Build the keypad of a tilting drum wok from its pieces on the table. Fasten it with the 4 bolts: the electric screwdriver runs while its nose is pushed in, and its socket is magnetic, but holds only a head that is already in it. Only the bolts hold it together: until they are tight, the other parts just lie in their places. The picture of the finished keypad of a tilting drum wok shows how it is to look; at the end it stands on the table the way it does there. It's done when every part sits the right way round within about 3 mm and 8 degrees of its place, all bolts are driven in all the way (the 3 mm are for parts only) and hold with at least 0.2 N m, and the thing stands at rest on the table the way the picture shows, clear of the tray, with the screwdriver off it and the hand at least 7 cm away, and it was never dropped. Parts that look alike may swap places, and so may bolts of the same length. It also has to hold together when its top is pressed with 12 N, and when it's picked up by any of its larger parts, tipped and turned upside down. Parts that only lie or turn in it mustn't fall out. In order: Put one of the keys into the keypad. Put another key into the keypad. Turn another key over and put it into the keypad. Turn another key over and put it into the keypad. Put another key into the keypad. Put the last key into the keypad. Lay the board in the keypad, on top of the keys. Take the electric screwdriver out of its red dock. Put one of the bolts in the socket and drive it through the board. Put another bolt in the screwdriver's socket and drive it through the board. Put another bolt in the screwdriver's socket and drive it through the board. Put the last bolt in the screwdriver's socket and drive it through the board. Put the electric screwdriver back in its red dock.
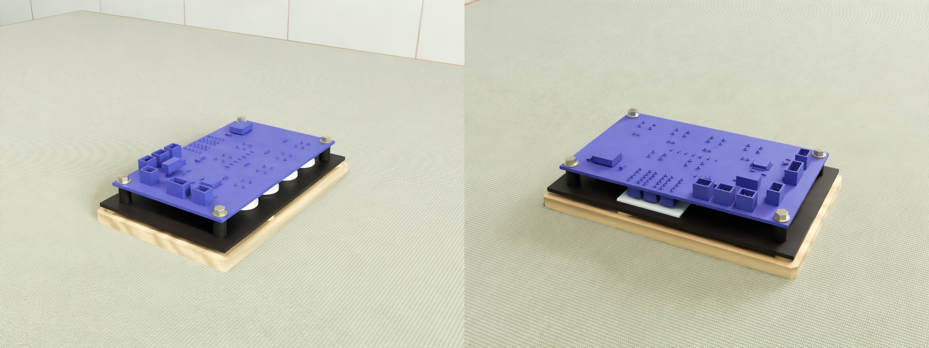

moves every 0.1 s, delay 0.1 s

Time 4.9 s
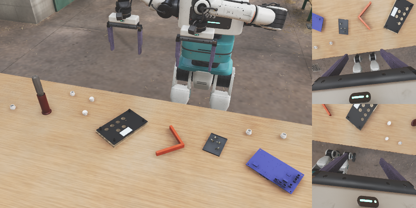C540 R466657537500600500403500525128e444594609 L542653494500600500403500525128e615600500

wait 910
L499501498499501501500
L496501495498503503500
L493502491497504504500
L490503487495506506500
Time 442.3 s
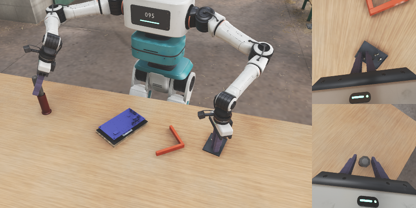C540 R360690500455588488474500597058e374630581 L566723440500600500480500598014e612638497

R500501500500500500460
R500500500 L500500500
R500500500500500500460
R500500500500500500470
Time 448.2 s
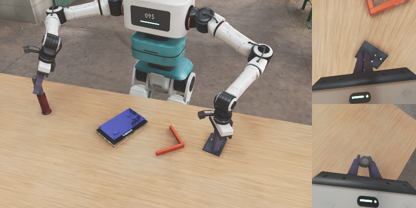C540 R360690500455589488474500597030e374631581 L566722440500600500480500598004e612640498

R500478500 L491486503499507502500
R500472500 L482485507499513503500
R500468500 L473486511500520505500
R500467500 L463489515499527507500
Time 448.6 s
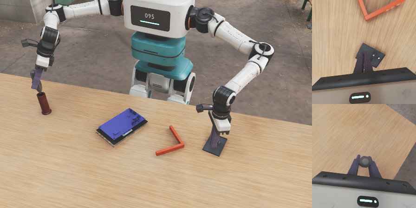C540 R360680500455589487474501597030e374627581 L560716442496600499495500600004e613639498

R500466500 L455493517498532508500
R500465500 L450495520496536509500
R502467500 L447496521495538510500
R507471500499499499500 L447497522494539510500
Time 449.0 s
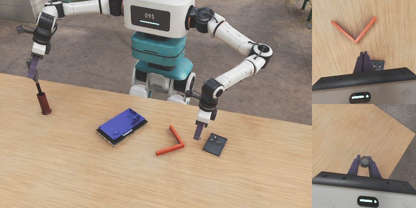C540 R360665500455589487474501597030e374622579 L540713450484599500545507589004e610641496

R514478501498497496500 L448496521493539510500
R523486502496495494500 L448496520491538510500
R533494502494492491500 L447496520489538511500e485507491
R544502502492490488500 L447496522488537511500
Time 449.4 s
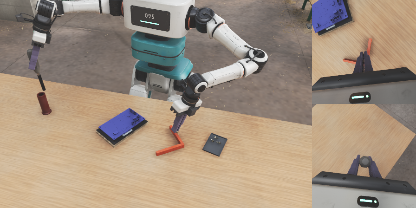C540 R368657500462591481468507595030e373621582 L517712459470595502584525548004e603645492

R552508502491489486500 L447496522487536511500
R555512503491488485500 L447497522486536511500
R553512503491488486500 L448496521484536511500
R546510503492489488500 L447495521483535511500
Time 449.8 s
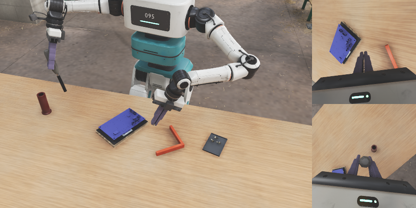C540 R391661501486592464456527586030e372625592 L493710469456590504589544490004e594650488

R536507502494491490500 L447495522482534511500
R525505501496494493500 L448496521480534512500
R515503501497497496500 L448496520479533512500e472508494
R507501501 L448496520478532512500
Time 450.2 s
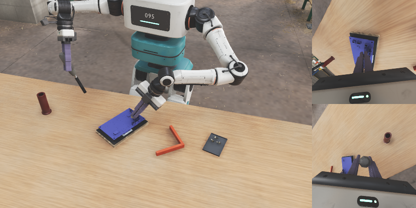C540 R404664502502589455451540577030e371627596 L470708479444583505561545435004e581655485

L447495520476531512500
R500499500 L447495521475530512500
L449494521475528512500
L453493519477525511500
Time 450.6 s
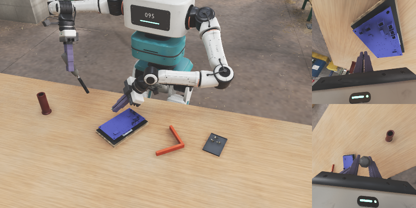C540 R405664502502589455451541577030e371627597 L447706488433574506515522404004e566659483

L458493516480522509500
L467494513484517507500
L476495510488512506500e483496499
L486495506493507504500
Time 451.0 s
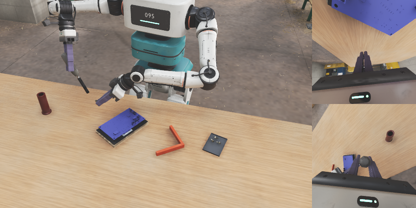C540 R405664502502589454451541577030e371627597 L430704495426567508484494401004e554658483

L493496503496503502500
hold
hold
hold
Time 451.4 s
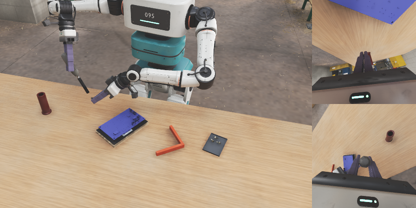C540 R405664502502589454451541577030e371627597 L427702496424565508480488403004e553658483

hold
L500500500
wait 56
L499499500
L497496501
L496493502
L495491503
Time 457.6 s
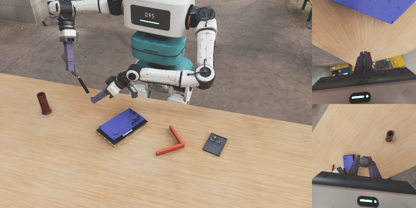C540 R405664502502589454451541577030e371627597 L426701496425565508480488403004e552657483

L495491503
L496492502
L497493501
L498494501
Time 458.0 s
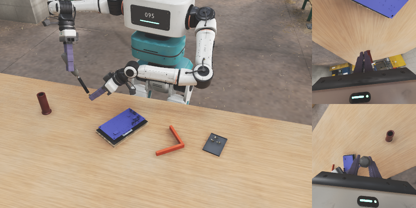C540 R405664502502589454451541577030e371627597 L424698497425565508480488403004e550656482

R500499500500501499500 L498495501
R500500501502505498500 L498497502
R500500502505509498500 L498498501
R500500501506512497500
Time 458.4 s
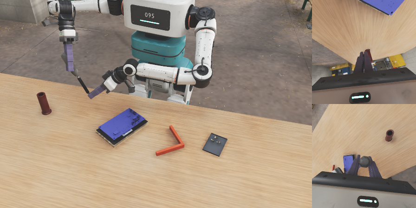C540 R405664503501590456456540580030e371626594 L424696498425565508480488403004e549655482

R500501501506514496500 L499498499
R500501502506514496500 L499497500500501500500
R501500503507514497500 L500497500
R500500503507515496500 L501500500
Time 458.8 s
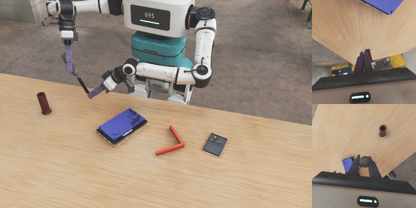C540 R405664503497594465475533591030e372626587 L423695498425566508479488403004e548655482

R500501502508516496500 L501500500
R500500503508516497500 L501500501
R500500503507516497500 L500500501
R500500503507516497500
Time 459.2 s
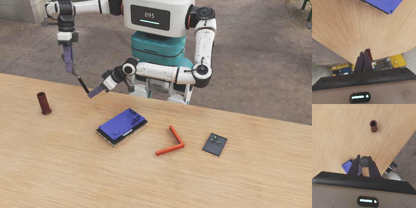C540 R405664504496597478500522598030e374625580 L424695498425566508479488403004e549655482

R500499502508516497500 L499500501
R500499502507516497500 L499500500
R501500502507516497500 L500500499
R501500502507516497500
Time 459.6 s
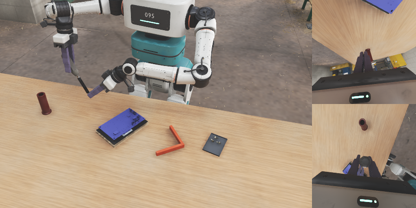C540 R405665505497599491525510596030e376624574 L423695498425565508479488403004e548655482

R501499502507516496500
R501499502507516497500 L501499500
R501499502507516497500
R501499502507516497500 L501500501
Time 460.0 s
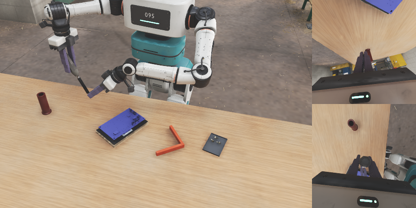C540 R405665506501600503548497588030e378623569 L423695498425566508479488403004e548655482

R501499502507516497500 L500500501
R501499502508516498500
R501499502507516498500
R501499502507516498500 L500500500
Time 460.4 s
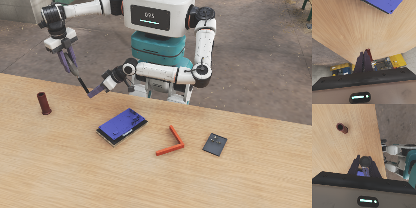C540 R406665507509599514567484573030e380623566 L423695498425566508479488403004e548655482

R501499501506515498500
R501499501506513498500
R501499501505512498500
R501499501504510499500
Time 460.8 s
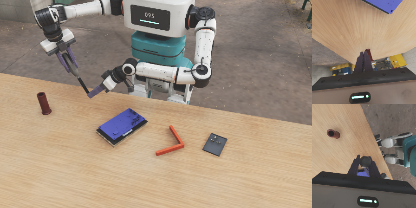C540 R406665507516597520579475557030e380623564 L423696498425566508479488403004e548655482

R501499500504508499500 L500499500
R501498500503507500500
R501499500502505500500
hold
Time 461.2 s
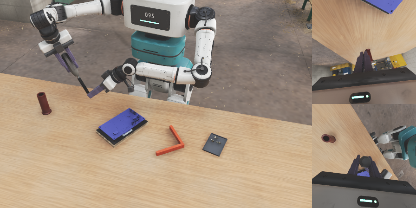C540 R407664508521595524585470543030e381621563 L423695498425566508479488403004e548655482

hold
hold
hold
Re499495502 Le498538520
hold
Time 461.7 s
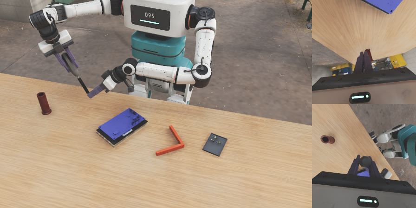C540 R407664508522595524585470543030e381621563 L423695498425566508479488403004e548661485

R500500500
hold
hold
hold
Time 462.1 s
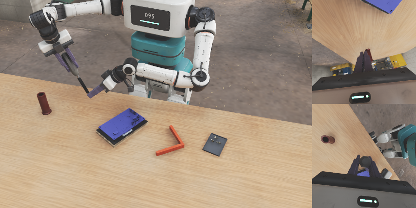C540 R406664508522595524585470543030e381620564 L423695498425566508479488403004e548664487

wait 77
L500500500500500500516
hold
hold
hold
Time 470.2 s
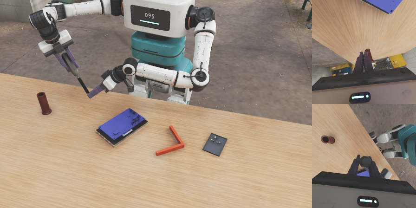C540 R406665508521595524585470542030e381620564 L423695498425566508479488403020e548664487

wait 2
R500498500 L501501500
R499497501 L503505500
R498495501 L505509499
R497493501e499492502 L506513497
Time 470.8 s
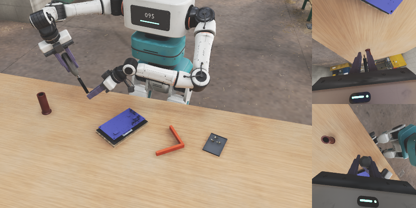C540 R406664508521595524585470542030e381620564 L424697498425566508479488403020e549665487

R497492501 L507514496499500500500
R498495501 L506510496498500500500
L505506497495501499500
L506503496490504498500
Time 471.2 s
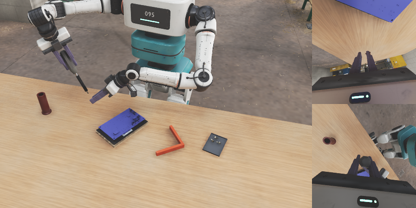C540 R405662508521595524585470542030e380618564 L427702496425566507479486403020e552666488

L509503493485506496494
R502498497498497500500e501495500 L513504489480507494500
R504499494496493501500e502491499 L516504487476509492500
R507500490494488501500e503488498 L518502485473511490504
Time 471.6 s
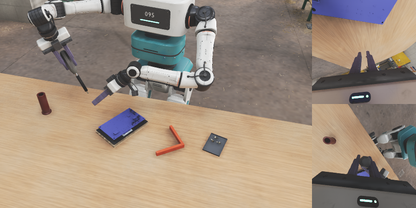C540 R405662508520595523584471546030e381616564 L431704492430571496468464412015e553662485

R510501484491482502500e504483496 L518501484471512488500
R514502479488475503500e506482494 L519502484471513486500
R517504475487470504500 L520502484472514484500
R518505472487467506500 L520501484473514483500
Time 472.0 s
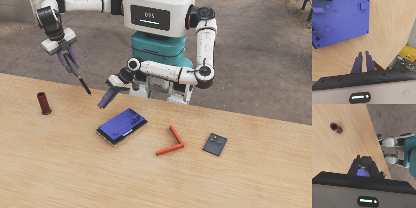C540 R411663500511599514566483573030e383610561 L440704485441577475444440443014e551653481

R519504470487466507500 L519500484474514482500
R520504470488465509500e512495484 L519500485476514480500
R520504470490465510500 L520500485477514478500
R520504469491465512500 L520500485478513477500
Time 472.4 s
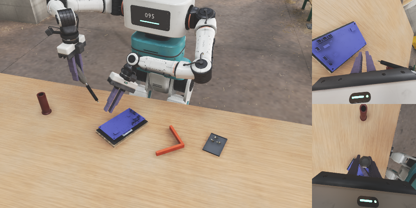C540 R419665487495600497520504598030e389609554 L448704478456578456419444482014e545643478

R521504469493465513500 L519501485479513476500
R521503470494465514500 L518501486481513476500
R519503472495466515500 L517503488484511477500
R518505474496469516500 L515505490488508480500
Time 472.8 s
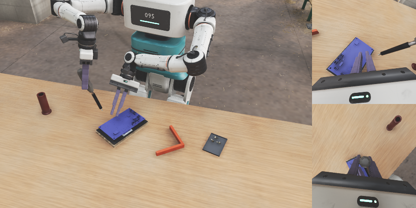C540 R429667474480596481465512593030e397608545 L456705472473575439404476513014e537635478

R516508476498473515500 L512507492491506485500
R514511480499479512500 L508509495494505490500
R510514486499485508500 L504509497496503493500
R506515492499491505500 L502507500
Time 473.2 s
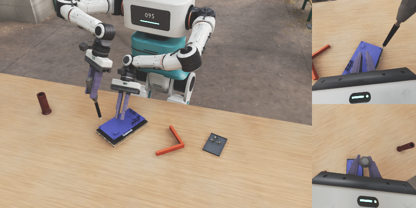C540 R435672464470590469432503573030e404609539 L461708468482571432403499524014e533634479

R503513497499496502500 L501506501
R501509500
R500505500500500500500
R500502500
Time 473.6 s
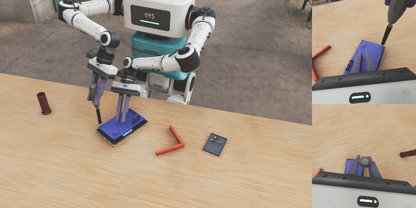C540 R436677463469589466427501569030e404611539 L461710468483571431403501524014e533635480

hold
hold
hold
hold
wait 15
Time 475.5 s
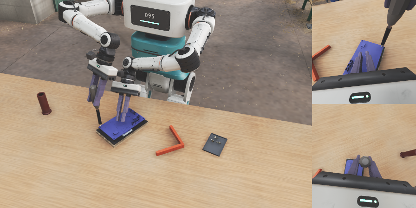C540 R436678463469589466428501569030e404611539 L461710468483571431403500524014e533635480

hold
hold
hold
hold
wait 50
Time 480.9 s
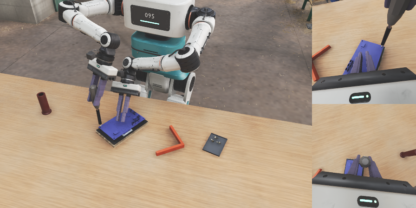C540 R436678463469589466428501569030e404611539 L461710468483571431403500524014e533635480

hold
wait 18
R500500500 L499502500
R500501500500500501500 L499504501499500500500
R500502500 L499506501
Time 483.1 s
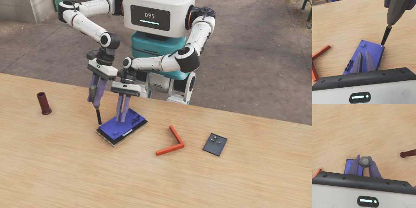C540 R436678462469589466428501569030e405611538 L461711469483570431403500524014e532635480

R500502501500500501500 L499506501
R500502501 L500505501
L500504501
R500500500 L500503500
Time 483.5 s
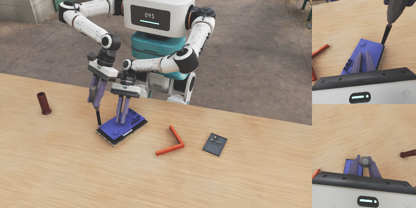C540 R436679463468588466428500569030e405612538 L461713469483570431403500524014e531637480

R500500499 L501503500
L501503500
R501500500 L501504500
hold
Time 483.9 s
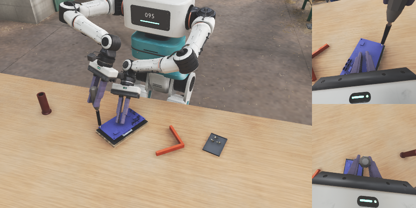C540 R436680462468588466428500569030e405612538 L460713469483570430403500524014e531637480

R501500501
R500500501
R499499501
hold
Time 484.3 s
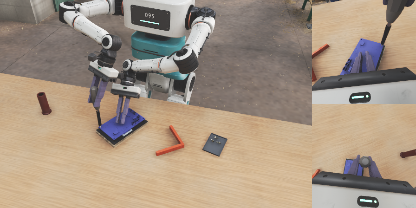C540 R436680463468588466428500569030e405612538 L460713469483569430403501524014e531637481

R499499500
R499500499
R500501499
hold
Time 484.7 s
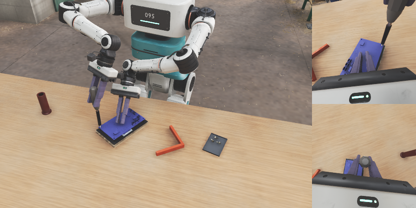C540 R436680463468589466427500569030e405612538 L460713469483569430403501524014e531637481

hold
R500500500
hold
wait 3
Le492482500
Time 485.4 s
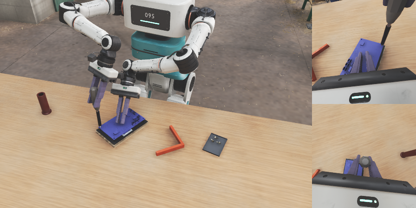C540 R436680463468588466428500569030e405612538 L460713469483569430403501524014e531637481

hold
hold
hold
hold
hold
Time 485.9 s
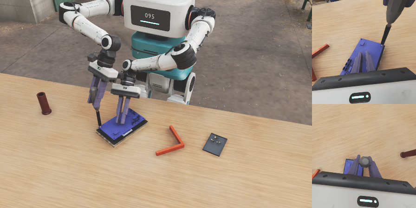C540 R436680463468588466428500569030e405612538 L460713469483570430403501524014e529632481

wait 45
R500500500
R500502500
R500505500
R500506500
R500506500
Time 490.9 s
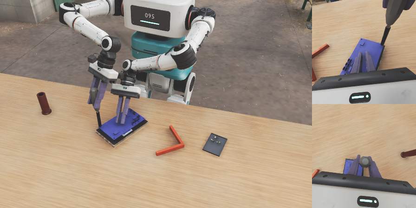C540 R436682462468588466428500569030e405613538 L460713469483570430403501524014e529632481

R500507500
R500507500
hold
R499506500
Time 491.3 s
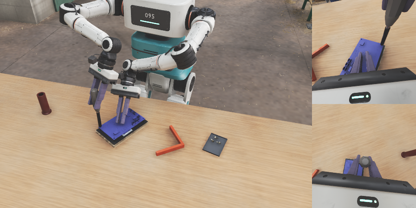C540 R436682463468588466428500569030e405614538 L460713469483569430403501524014e529632481

R499506500
R499507500
hold
hold
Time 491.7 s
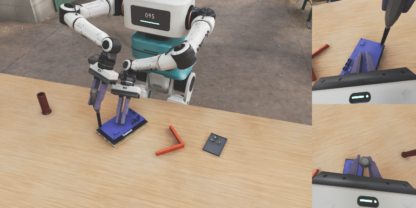C540 R436683463468588466427500569030e405614538 L460713469483569430403501524014e529632481

R500506500
hold
hold
R499506500
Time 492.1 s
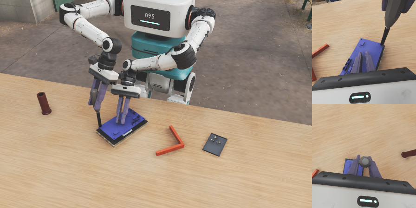C540 R436683463468588466427500569030e405614538 L460713469483569430403501524014e529632481

hold
hold
R500506500
hold
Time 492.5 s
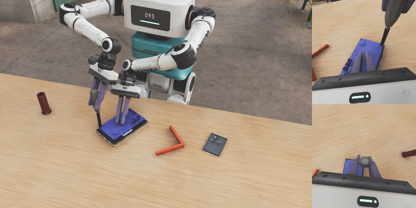C540 R436683463468588466427500569030e405614538 L460713469483570430403501524014e529632481

hold
R499507500
hold
hold
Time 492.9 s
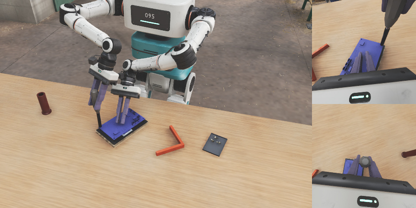C540 R436683462468588466427500569030e405614538 L460713469483570430403500524014e529632481

hold
hold
hold
R500507500
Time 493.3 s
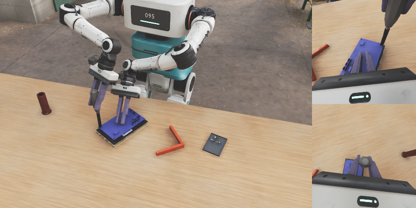C540 R436684462468588466427500569030e405614538 L460713469483570430403501524014e529632481

hold
hold
hold
hold
